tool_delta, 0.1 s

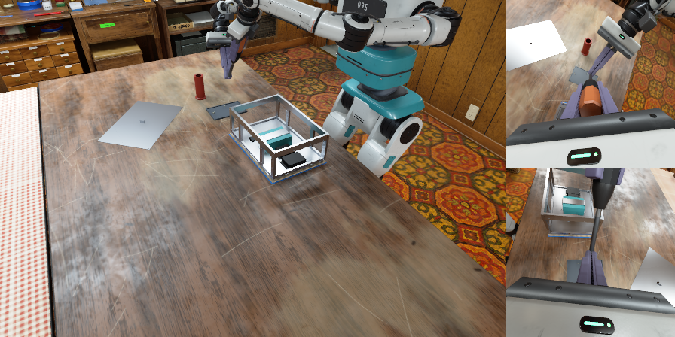R -97 602 1268, 13 73 -67, -95 -10 -30, 2. L -59 480 1187, -23 85 47, 54 -29 79, 34. Base. Camera 1522, 0 65 76, 100 0 0

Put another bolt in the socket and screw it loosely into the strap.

R500500500500500500515 L501500498500501500490 B500500500
